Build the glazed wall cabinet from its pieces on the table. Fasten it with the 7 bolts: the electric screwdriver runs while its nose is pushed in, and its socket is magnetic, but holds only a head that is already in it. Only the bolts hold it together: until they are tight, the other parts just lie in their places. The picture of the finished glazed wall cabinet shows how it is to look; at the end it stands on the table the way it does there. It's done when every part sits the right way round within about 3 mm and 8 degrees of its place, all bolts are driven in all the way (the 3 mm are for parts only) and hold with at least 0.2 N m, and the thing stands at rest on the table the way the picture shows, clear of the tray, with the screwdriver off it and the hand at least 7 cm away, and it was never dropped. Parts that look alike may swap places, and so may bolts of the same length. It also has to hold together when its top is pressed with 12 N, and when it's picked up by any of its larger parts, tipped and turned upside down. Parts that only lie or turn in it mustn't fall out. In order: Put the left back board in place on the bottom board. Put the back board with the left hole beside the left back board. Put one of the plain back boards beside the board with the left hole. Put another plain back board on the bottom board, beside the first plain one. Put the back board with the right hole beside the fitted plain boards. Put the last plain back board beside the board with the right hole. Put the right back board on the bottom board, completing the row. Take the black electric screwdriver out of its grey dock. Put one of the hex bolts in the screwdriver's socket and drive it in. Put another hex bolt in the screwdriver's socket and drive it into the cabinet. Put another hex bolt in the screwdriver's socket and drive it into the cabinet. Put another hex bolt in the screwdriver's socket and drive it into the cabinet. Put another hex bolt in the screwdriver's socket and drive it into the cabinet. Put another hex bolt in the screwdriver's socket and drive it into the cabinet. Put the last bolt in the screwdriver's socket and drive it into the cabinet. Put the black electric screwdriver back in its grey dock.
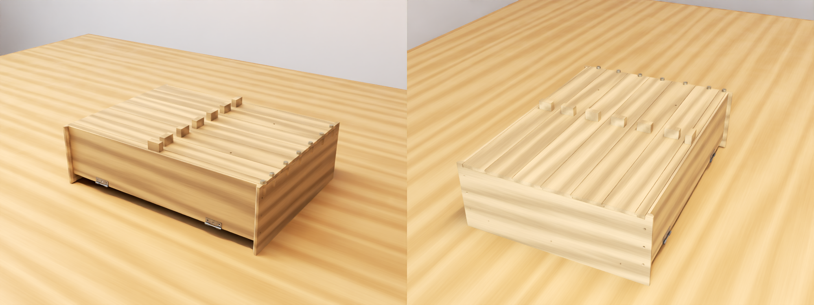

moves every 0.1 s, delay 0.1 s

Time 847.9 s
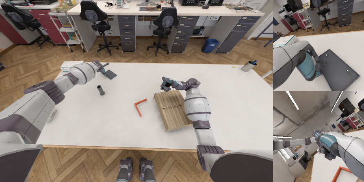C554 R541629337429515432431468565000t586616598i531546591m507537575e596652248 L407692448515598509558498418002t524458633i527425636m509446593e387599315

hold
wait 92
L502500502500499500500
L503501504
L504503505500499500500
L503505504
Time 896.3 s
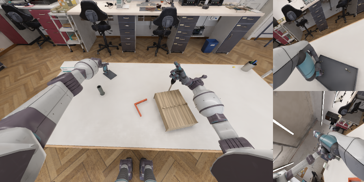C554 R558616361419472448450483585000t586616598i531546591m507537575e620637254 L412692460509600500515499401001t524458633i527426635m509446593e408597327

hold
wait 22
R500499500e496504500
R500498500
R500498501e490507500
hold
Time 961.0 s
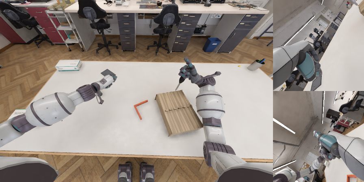C554 R567602351422472444446483583000t586616598i531545590m507537575e602647251 L447649378504582556439547436001t524457633i527426635m508446593e344599256

L476504512483489498500
L476505513483489498500
L476505513484489498500
L476504513484488498500
L476504513483488498500
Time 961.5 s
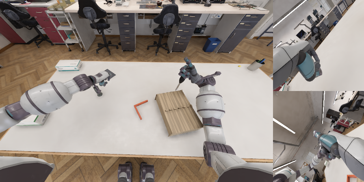C554 R567602351422472444446483583000t586616598i531545590m507537575e602647251 L435652384499595531455527415001t524457633i527426635m508446593e343592264

L475505513483489497500
L477505512485490498500
L480504510487491498500
L485502507490493499500
L489502505493495499500
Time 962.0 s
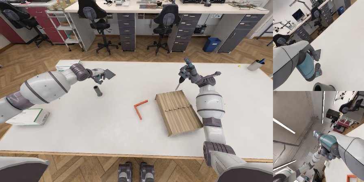C554 R567602351422472444446483583000t586616598i531545590m507537575e602647251 L424655388500600505472505404001t524457633i527426635m508446593e346590271

L494501502496497500500
hold
hold
hold
hold
hold
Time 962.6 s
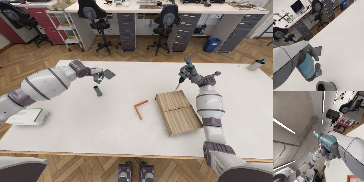C554 R567602351422472444446483583000t586616598i531545590m507537575e602647251 L422655389500600500476500403001t524457633i527426635m508446593e346590272

hold
Re504499499
Re517493495
Re530487493
Re535482492
Re534481493
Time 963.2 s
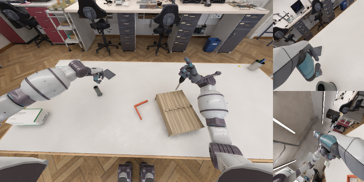C554 R567602351422472444446483583000t586616598i531545590m507537575e611642249 L422655389500600500476500403001t524457633i527426635m508446593e346590272

Re533479494
Re533478495
Re531477497
Re530476498
Re527476499
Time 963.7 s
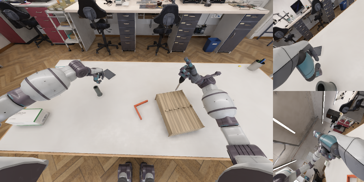C554 R567602351422472444446483583000t586616598i531545590m507537575e626632247 L422655389500600500476500403001t524457633i527426635m508446593e346590272

Re519483499
hold
hold
hold
hold
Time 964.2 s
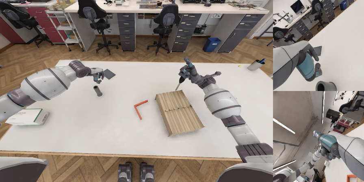C554 R567602351422472444447483583000t586616598i531545590m507537575e631627247 L422655389500600500476500403001t524457633i527426635m508446593e346590272

L500500500
hold
hold
hold
hold
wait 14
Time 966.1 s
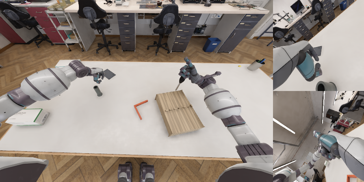C554 R567602351422472444446483583000t586616598i531545590m507537575e631627247 L422655389500600500476500403001t524457633i527426635m508446593e346590272

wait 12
R499500500
R499503500e496504499
R499504500
R500505500e490509499
hold
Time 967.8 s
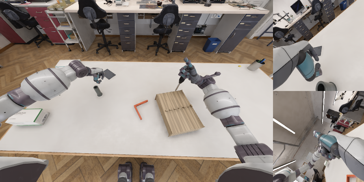C554 R567603351422472444447483583000t586616598i531545590m507537575e629629247 L422655389500600500476500403001t524457633i527426635m508446593e346590272

R499501499
hold
hold
R500500500
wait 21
R500499500e495504499
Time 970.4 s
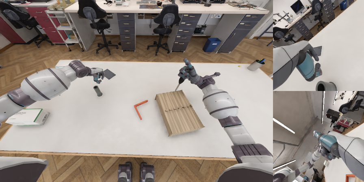C554 R567604351422472444446483583000t586616598i531545590m507537575e628630247 L422655389500600500476500403001t524457633i527426635m508446593e346590272

R500498500
Re491508499
Re490509499
R499500499e488510499
R499500499
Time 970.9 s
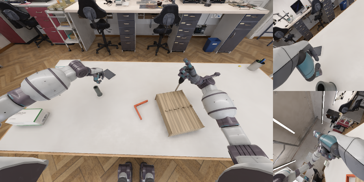C554 R567604351422472444447483583000t586616598i531545590m507537575e623634247 L422655389500600500476500403001t524457633i527426635m508446593e346590272

R499502500e492506500
hold
hold
hold
hold
hold
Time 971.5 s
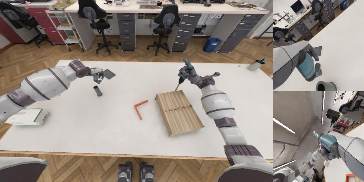C554 R567604351422473444446483583000t586616598i531545590m507537575e622635247 L422655389500600500476500403001t524457633i527426635m508446593e346590272

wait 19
R500500500
R500499499
R501498499
hold
R501499500
R500501500
R499502500
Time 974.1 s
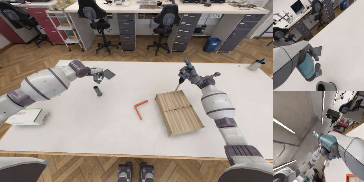C554 R567604350422472444446483583000t586616598i531545590m507537575e621635247 L422655389500600500476500403001t524457633i527426635m508446593e346590272

hold
hold
hold
R501501500
hold
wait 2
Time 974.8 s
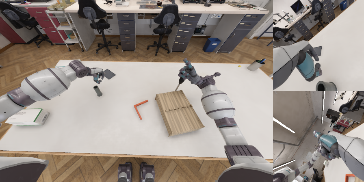C554 R567604350422473444446483583000t586616598i531545590m507537575e622635247 L422655389500600500476500403001t524457633i527426635m508446593e346590272

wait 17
R500500500
R500499500
R500498500
R500498501
hold
R499500500
R499501500
hold
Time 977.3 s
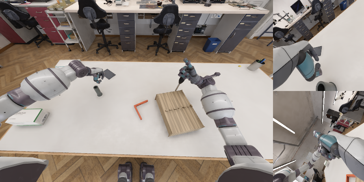C554 R567604351422472444446483583000t586616598i531545590m507537575e621636247 L422655389500600500476500403001t524457633i527426635m508446593e346590272

R500501500
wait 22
R500500500
R500499500
R501498501
hold
R501499501
R500501500
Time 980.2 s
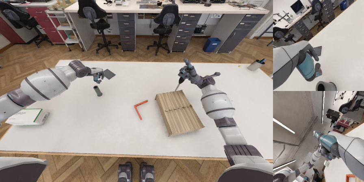C554 R567604351422472444446483583000t586616598i531545590m507537575e621636247 L422655389500600500476500403001t524457633i527426635m508446593e346590272

R500502500
hold
hold
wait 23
R499500500
R499501500
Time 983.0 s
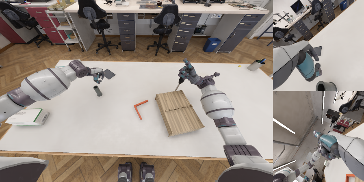C554 R567605351422472444446483583000t586616598i531545590m507537575e621636247 L422655389500600500476500403001t524457633i527426635m508446593e346590272

R500502500
R500502499
R500502499
R500502499
hold
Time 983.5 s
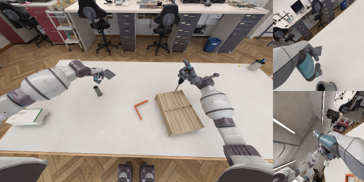C554 R567606351422472444446483583000t586616598i531545590m507537575e621636247 L422655389500600500476500403001t524457633i527426635m508446593e346590272

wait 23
R500501500
R500502500
R500503500499500501500
hold
R500503501
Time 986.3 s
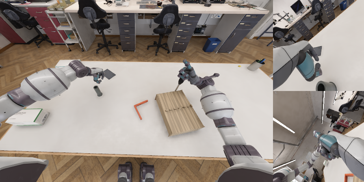C554 R567606351422472444446483583000t586616598i531545590m507537575e621636247 L422655389500600500476500403001t524457633i527426635m508446593e346590272

R500503501499500501500
hold
R500503500498500502500
hold
hold
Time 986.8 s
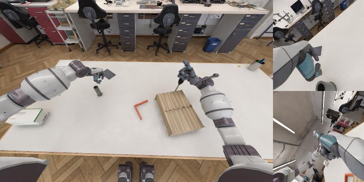C554 R567607351422472444447483583000t586616598i531545590m507537575e620636247 L422655389500600500476500403001t524457633i527426635m508446593e346590272

R500503501
hold
hold
R501503500
hold
